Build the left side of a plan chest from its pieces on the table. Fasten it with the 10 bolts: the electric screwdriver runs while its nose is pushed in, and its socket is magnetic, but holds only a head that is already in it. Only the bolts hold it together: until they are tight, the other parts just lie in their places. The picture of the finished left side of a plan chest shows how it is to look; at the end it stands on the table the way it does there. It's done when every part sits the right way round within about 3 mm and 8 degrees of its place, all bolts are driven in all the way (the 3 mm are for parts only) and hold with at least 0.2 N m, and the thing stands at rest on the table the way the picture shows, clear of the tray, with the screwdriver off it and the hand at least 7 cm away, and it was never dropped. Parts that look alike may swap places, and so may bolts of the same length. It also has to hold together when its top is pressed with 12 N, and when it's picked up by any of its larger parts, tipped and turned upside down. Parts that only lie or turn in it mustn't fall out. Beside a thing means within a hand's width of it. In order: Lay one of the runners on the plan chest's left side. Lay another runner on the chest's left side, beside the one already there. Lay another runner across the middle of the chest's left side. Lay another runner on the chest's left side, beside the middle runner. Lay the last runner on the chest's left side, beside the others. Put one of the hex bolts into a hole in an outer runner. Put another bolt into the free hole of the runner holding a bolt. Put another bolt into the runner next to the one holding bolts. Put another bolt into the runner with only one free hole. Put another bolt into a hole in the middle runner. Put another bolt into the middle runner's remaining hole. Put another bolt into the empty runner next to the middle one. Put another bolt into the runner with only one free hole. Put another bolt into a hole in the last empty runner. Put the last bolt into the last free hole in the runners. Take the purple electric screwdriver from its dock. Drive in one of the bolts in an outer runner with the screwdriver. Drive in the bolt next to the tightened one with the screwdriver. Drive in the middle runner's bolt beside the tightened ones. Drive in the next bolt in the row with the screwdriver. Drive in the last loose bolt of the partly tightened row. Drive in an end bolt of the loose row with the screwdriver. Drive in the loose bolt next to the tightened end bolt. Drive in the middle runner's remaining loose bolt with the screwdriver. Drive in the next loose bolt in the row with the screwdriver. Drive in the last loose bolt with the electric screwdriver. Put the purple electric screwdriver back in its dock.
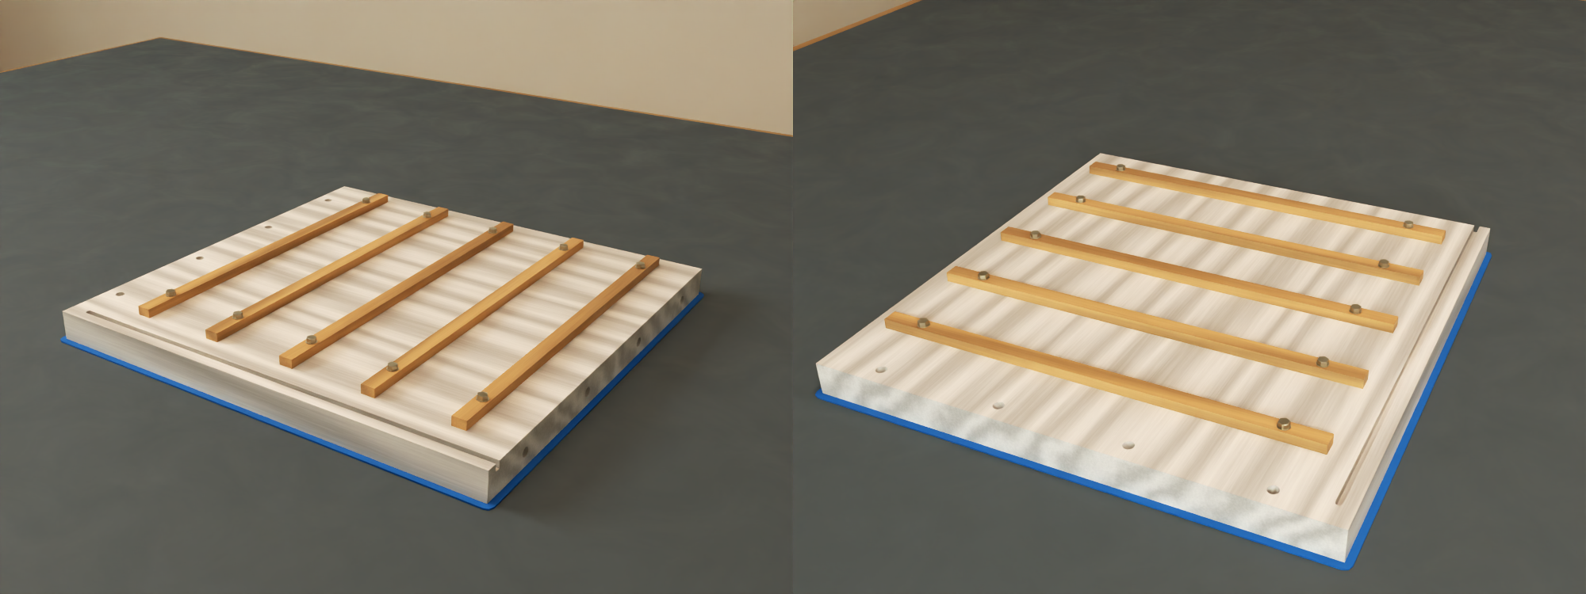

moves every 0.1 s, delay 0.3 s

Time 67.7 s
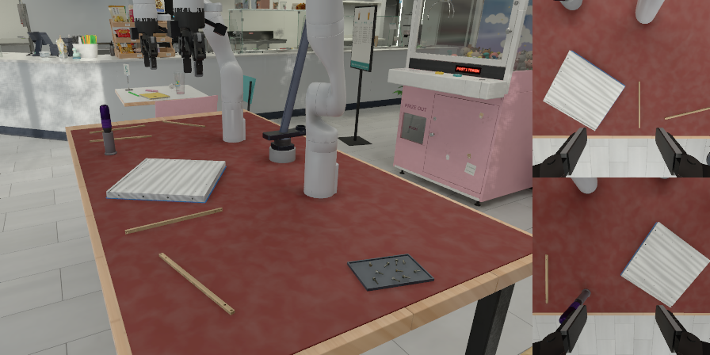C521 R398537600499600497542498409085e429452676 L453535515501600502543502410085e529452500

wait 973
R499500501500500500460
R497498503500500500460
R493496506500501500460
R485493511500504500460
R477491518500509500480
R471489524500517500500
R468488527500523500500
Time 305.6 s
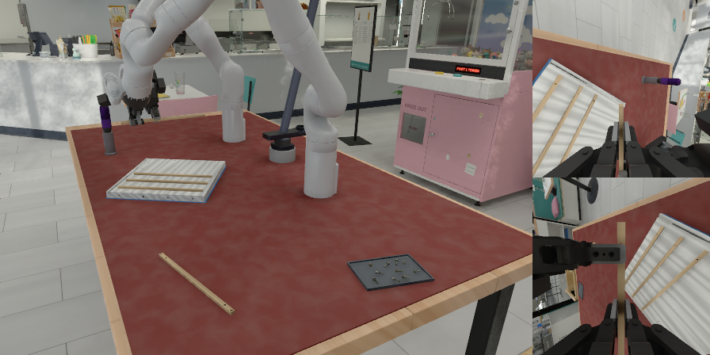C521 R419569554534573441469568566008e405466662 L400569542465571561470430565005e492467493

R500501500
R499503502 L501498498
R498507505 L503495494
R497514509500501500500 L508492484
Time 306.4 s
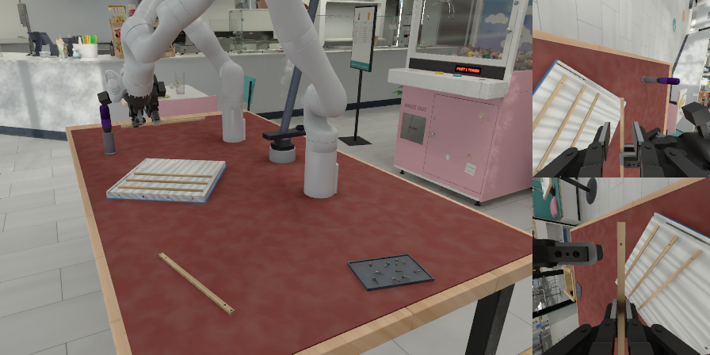C521 R418575558533574441470567568008e402467663 L403567535466572560471431566030e496465492

R502521510517510502500 L517514459487513504500
R503520510517510503500e539489464 L516516460486514504500
R503520511518511503500e544491461 L517517459486514504500
R504520510518511504500e545495458 L518518458486514503500
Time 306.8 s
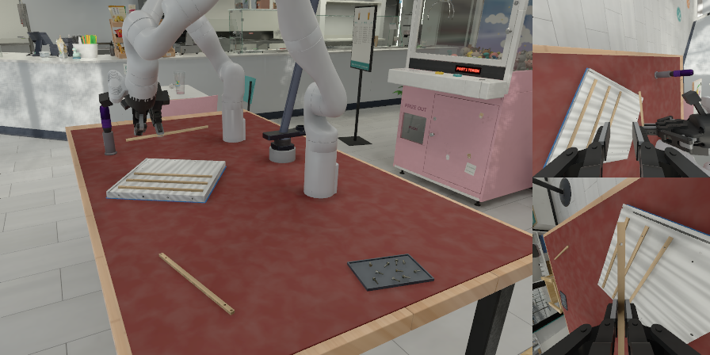C521 R419584562527585455479551583008e412464652 L411571518469579554485441579030e500465489

R503521508517511505500e545499458 L517520459486515503500
R503522507517512506500e545504456 L517520457486515502500
R504524508517512506500e545509455 L516519456486516502500
R504523507516512507500 L516517455486517501500
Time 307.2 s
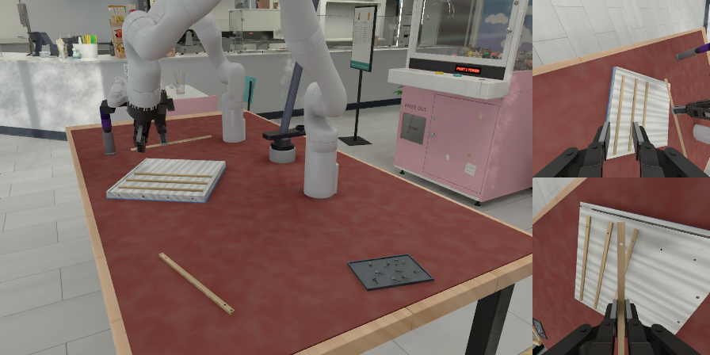C521 R421593566518595473492528596008e429462636 L419579500475587543507458590030e501466485

R503522506516512507500 L516517457487517500500
R502522505513510506500 L517518458487517500500
R501525504509507504500 L518520457487517500500
R501522502 L518520458487517499500
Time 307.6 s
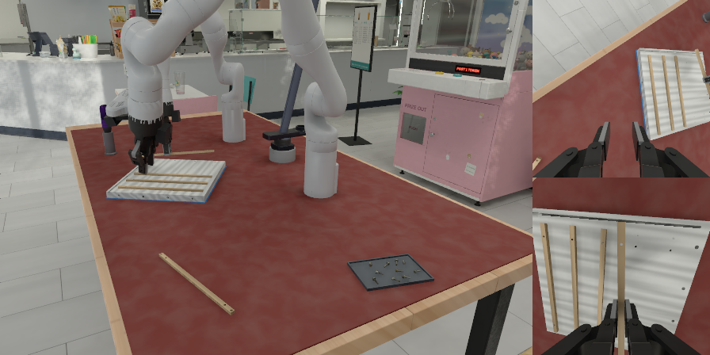C521 R423602568507600494509506599008e444467619 L427587482482594530530476592030e501468481

R501514501502501501500 L517519458488518498500
R501506500 L516518458488518497500
R501503500 L518521456489517497500
L519523458490517497500
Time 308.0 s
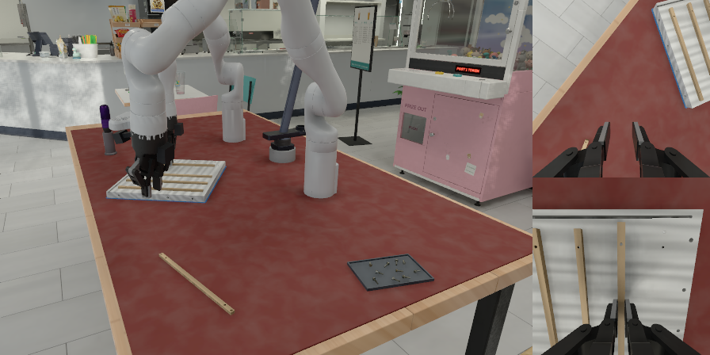C521 R423610569503600502515498599008e448472611 L435596463488598517554492584030e500471477

L521524458491516496500
L516524467493512497500
L512524477496506498500
L506520488
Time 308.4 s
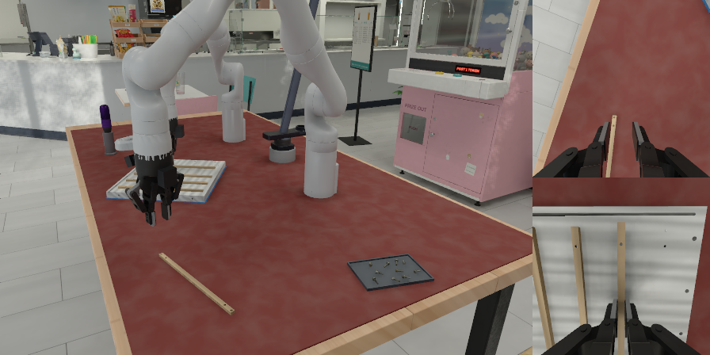C521 R423611569502600502515497599008e448473610 L443606444496600504573500568030e499476471

L501514497499500500500
L500507500
hold
hold
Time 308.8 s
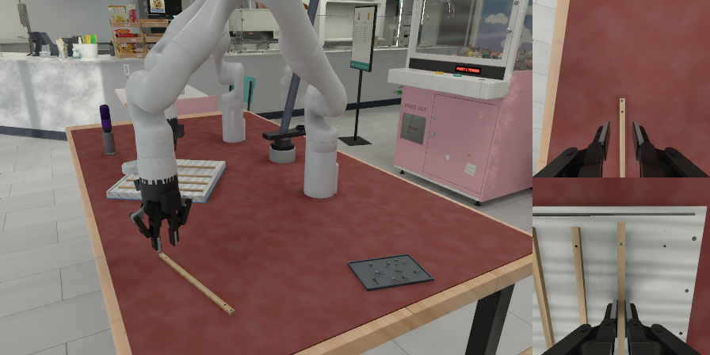C521 R423611569502600502515497599008e448473610 L447614437498600501577501564030e498481467

hold
hold
hold
hold
hold
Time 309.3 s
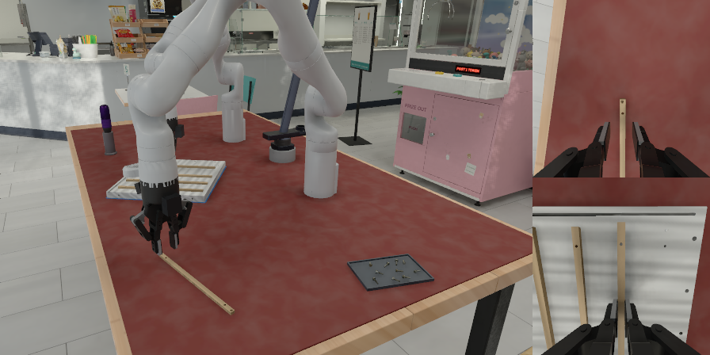C521 R423611569502600502515497599008e448473610 L447615438497600501576502564030e497481467

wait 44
R500501500499500500500 L500503501
R501501500 L501507501499500500500
R501502501 L501511501
R501503500 L501511500
R501505500 L501509500
R501504500 L501508500
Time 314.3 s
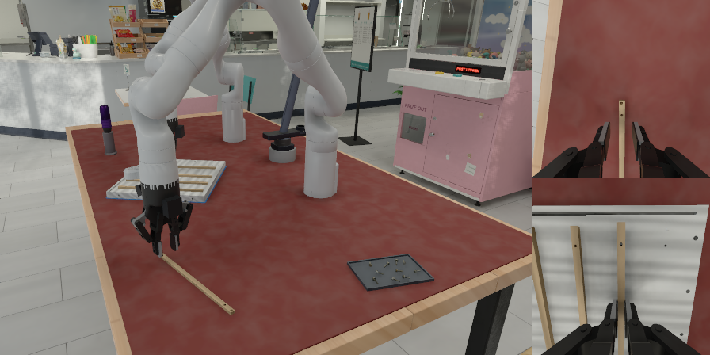C521 R424612569502600501515498599008e448473610 L447617438497600500576502564030e496482467

R500503500 L500507500
R500503500 L500506500
R500503501 L500504500
R500502500 L500502500500500500470
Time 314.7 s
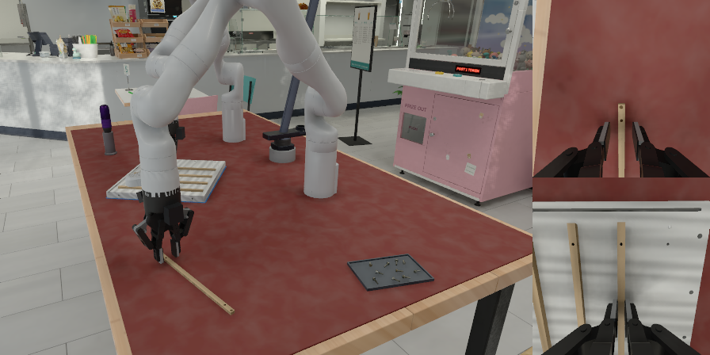C521 R424613569502600501515498599008e447473610 L447621438497600500576502564030e495484466

L500501500
hold
hold
hold
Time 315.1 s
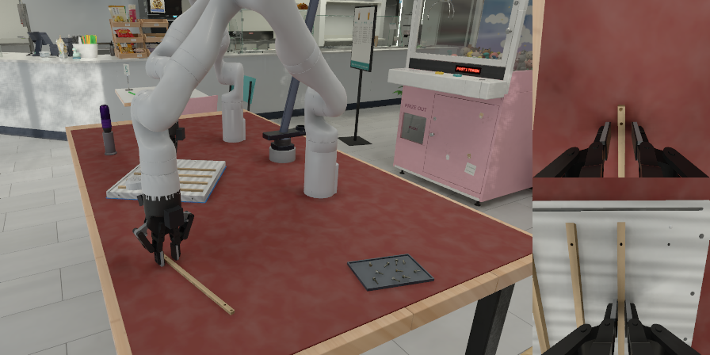C521 R424614569502600501515498599008e447474609 L447622438498600500577502564009e495484465

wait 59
R500502500499500500516
L500497500
R500502500500500500500 L499492501
R499499500 L497480501
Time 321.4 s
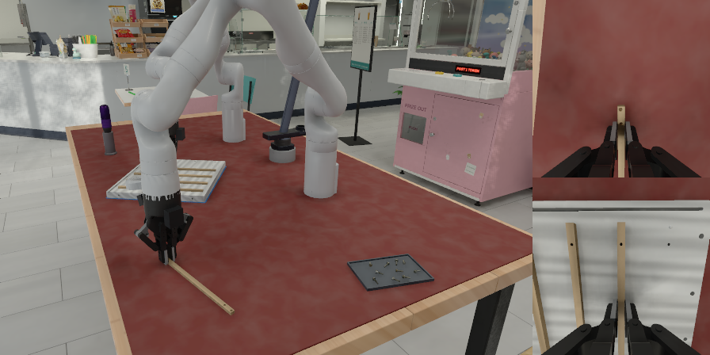C521 R424614569502600501515499599008e447473610 L447622438497600500576502564009e495484465

R499494500500500500522 L496469503501499501500
R498483498498499499500 L496460507505496503500
R498474496496499498500 L496456511509491504500
R498474495492497496500 L495458514513488505500
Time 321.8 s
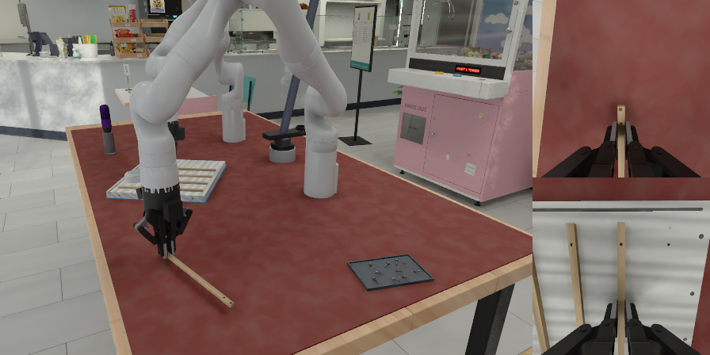C521 R424613569502600501515498599008e447473610 L446615439497600500576502565009e497480468

R499480496487494494500 L494462517516487506500
R499485496485494493500e461485539 L495467516517488505500
R499486496485494493500e454490541 L494468515516489505500
R499486496484494493500 L494470515515489504500
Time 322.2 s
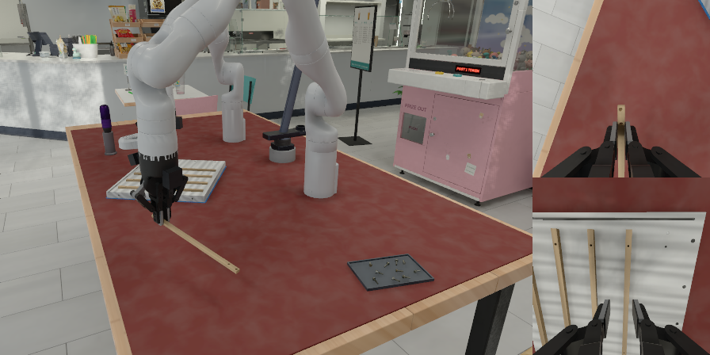C521 R423603568508599490510509599030e442466620 L444597445489598515565496576009e507475468

R499486495484494494500 L493471515515489503500
R499488496485495494500 L492472517515489503500
R499487495484495494500 L491475518515490502500
R497487495484495494500 L490477521516491502500
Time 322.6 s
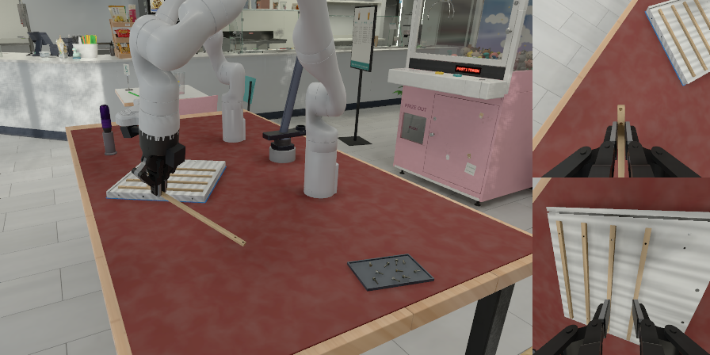C521 R422597566518594470503530595030e426463636 L441583452479592533553482583009e513474466

R498486495484495494500e454514539 L489479522516491501500
R498486495484495495500 L488482525517490501500
R499487495483495495500 L486482528517490500500
R499486493481495495500 L486485531518491500500
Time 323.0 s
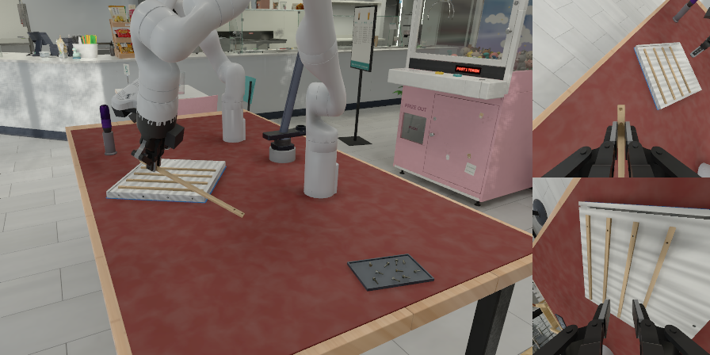C521 R422592565527583452499550587030e410466651 L437572461471583549541465584009e515475464

R498486493480495494500 L486487535519491500500
R499485493479495494500 L485492537520490499500
R498485493479496495500 L483495537521491498500
R499484492478496496500 L483499538522492498500
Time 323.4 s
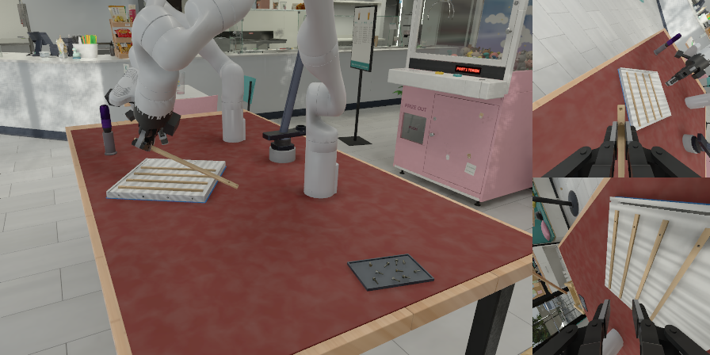C521 R421587563535570437497568574030e395473663 L431565472465570562531446579009e516476463

R499483491478497496500 L484500538522492498500
R499484490478498496500 L484501539522493497500
R499485490478498496500 L485502540522494497500
R500486489478498496500 L485504541522495496500
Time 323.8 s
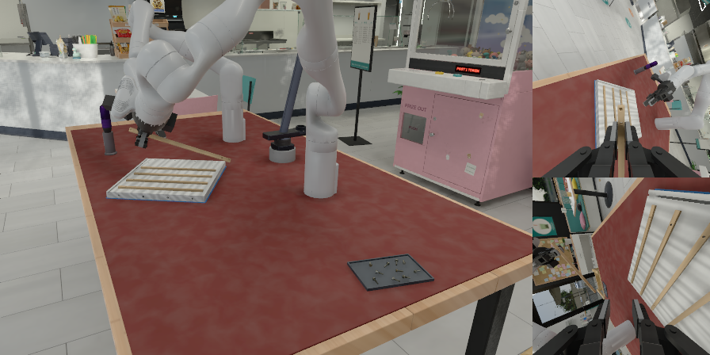C521 R420581560543546423497586550030e374497682 L424563488458550575519424562009e515480459

R500486488478499496500 L485505539522496496500e490532479
R503489485482499497500 L484507537522497496500
R506492481487500498500 L485509536522497496500
R508495482492500498500 L486510534518498497500
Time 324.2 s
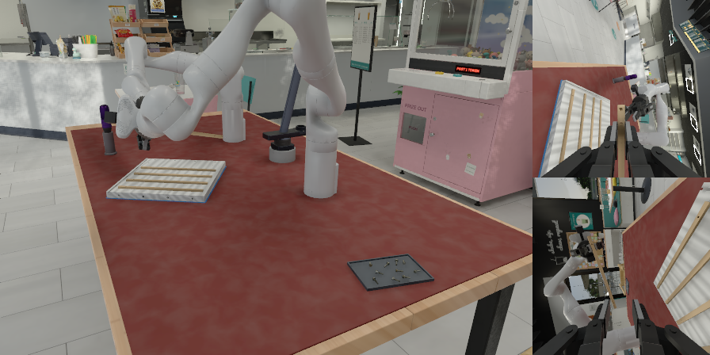C521 R420575554548514413501599517030e361540694 L416563506453524585509406532009e510492450

R507498488 L487513531513499498500
R502499494 L491511523507500498500
L496508515503500499500
L498503506
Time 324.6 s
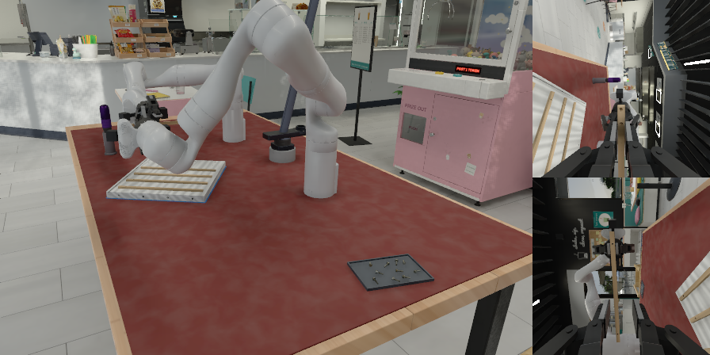C521 R422573548548502412503600504030e359557690 L410567520452503587504400506009e502509444

L500502503
hold
hold
hold
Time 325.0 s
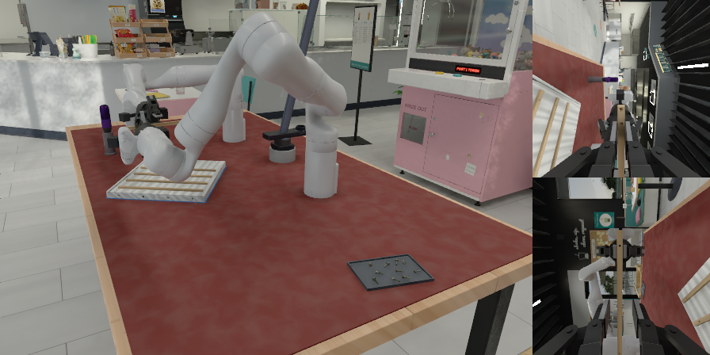C521 R423572547548502412503600504030e359557689 L409569524452501587503400503009e500512443

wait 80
R501499498
R503499495
R505498492
R506499489
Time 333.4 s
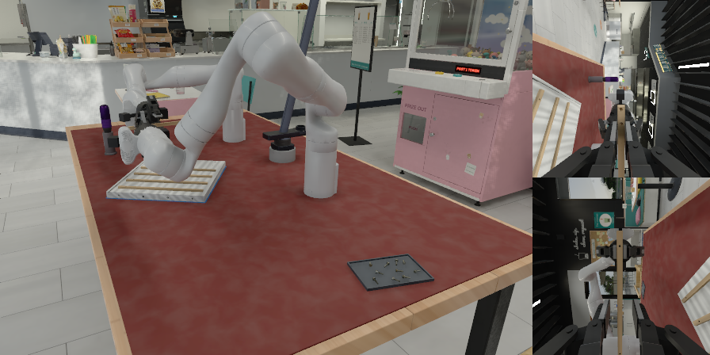C521 R423572547548502412503600504030e359558689 L409569524452502587503400504009e500512443

R507498489
R507499489501500500500
R504500491
R504500493
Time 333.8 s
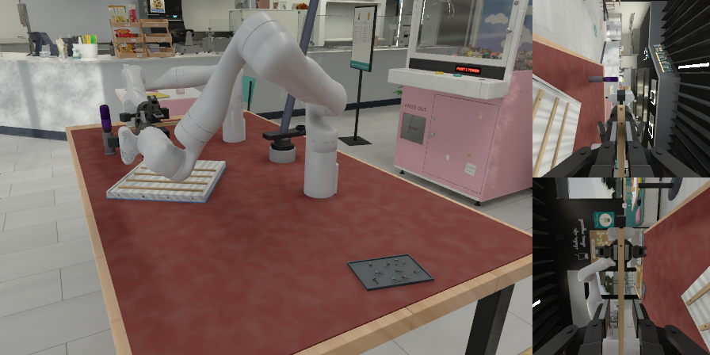C521 R425572543548502413503600504030e359559684 L409569524452502588503400504009e500512443

R502500495
R502500496
R502500496
R501500497500500500470
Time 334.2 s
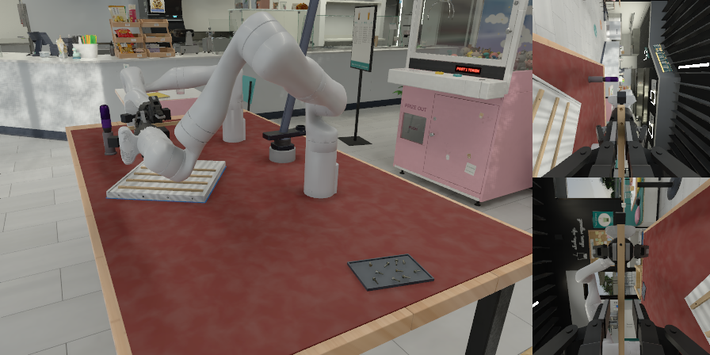C521 R427572539548503412503600505030e359560681 L409569524452502587503400504009e500512443

hold
hold
hold
hold
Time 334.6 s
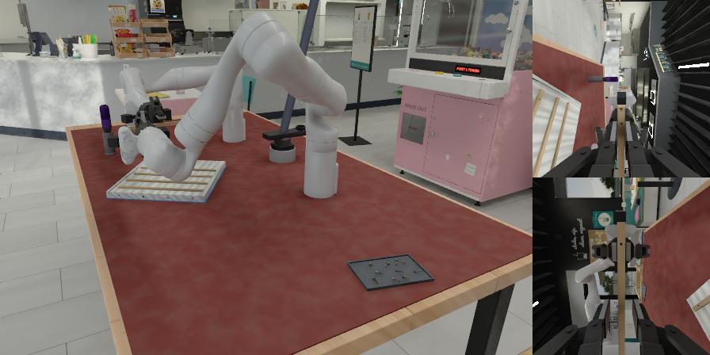C521 R428572538548503413503600505030e359560679 L409569524452502587503400504009e500512443

hold
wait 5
Re501511502
hold
hold
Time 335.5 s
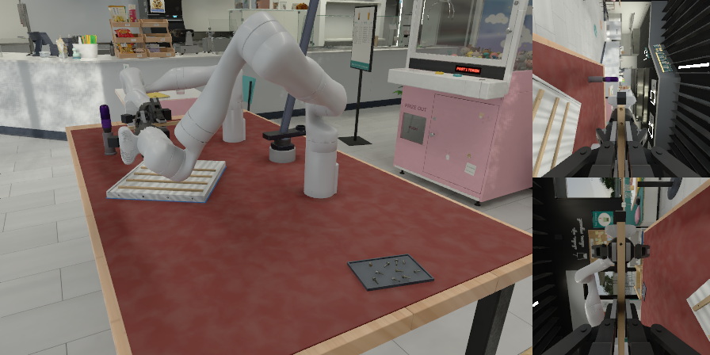C521 R428572538548503412503600505008e359560679 L409569524452502587503400504009e500512443

hold
hold
hold
hold
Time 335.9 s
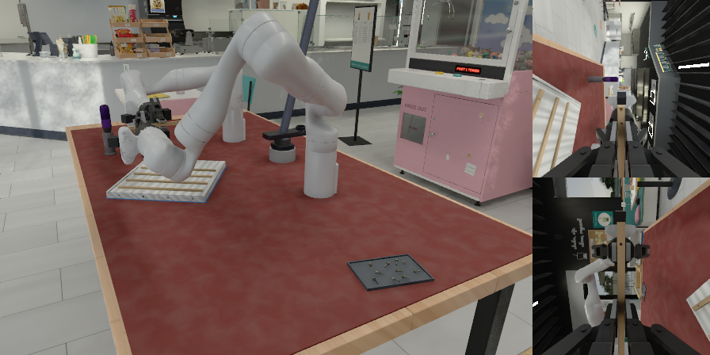C521 R428572538548503413503600505008e359563680 L409569524452502587503400504009e500512443

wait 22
L500500500500500500521
hold
hold
hold
hold
hold
R499500502 L501500498
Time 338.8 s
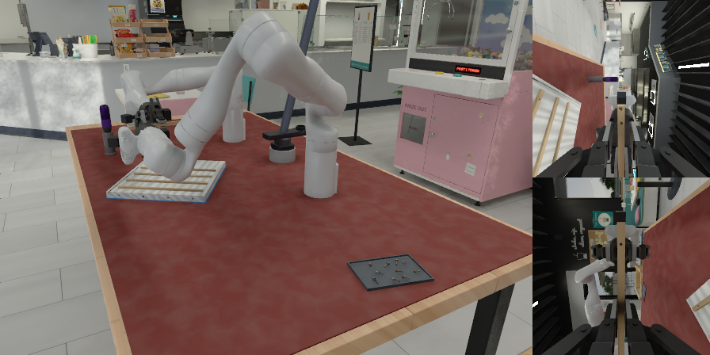C521 R427572538548503412503600505008e359563680 L409569524452502587503400504029e500512443

R498501505 L503500495
R495496510500500501500 L507501489
R494486516 L514501482
R495476519500500507500 L522503475498500500480
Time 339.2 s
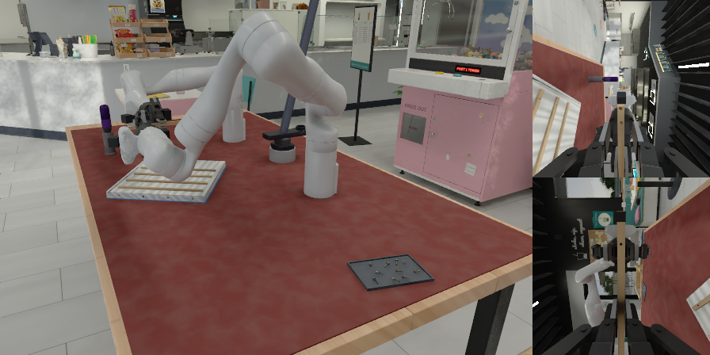C521 R427572539548503412503600505008e359563681 L409569523452502588503400503030e501512443

R500470518501499516500 L531506471495500500500
R503469514502498522500 L537509470491500500500
R503471511502497525500 L540510470487501500500
R503475511502496526500 L542511472484502500500
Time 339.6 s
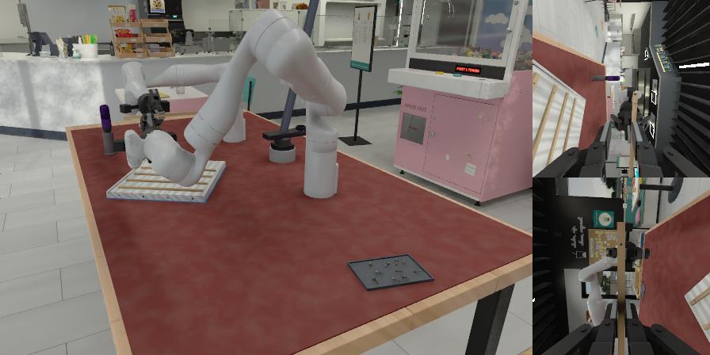C521 R425563547548509413492600505008e359547688 L418570514451505587503400507008e509509441

R504478514502495526500 L544513472483502500500
R506480517502494525500e541418507 L545514473483503500500
R508483521502492525500 L545514474483503500500
R509488523502491525500 L544513474483503499500
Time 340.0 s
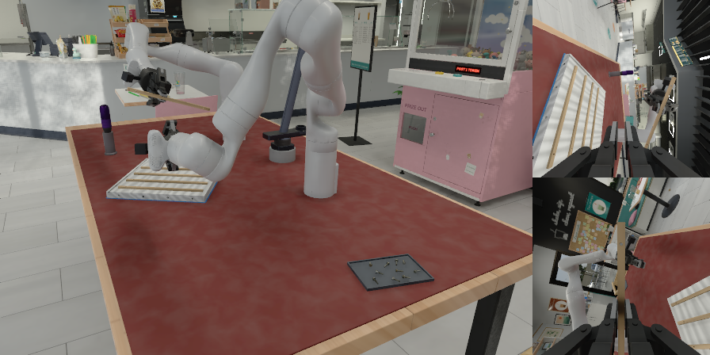C521 R426553552545529416455589507008e369508691 L436576501452523585503404528009e522497444

R509495525503490525500 L542513474483504499500
R509503525503489524500 L541513472483505499500
R508510524503488524500 L543513471483505499500
R506517522503487523500 L543512470483505498500
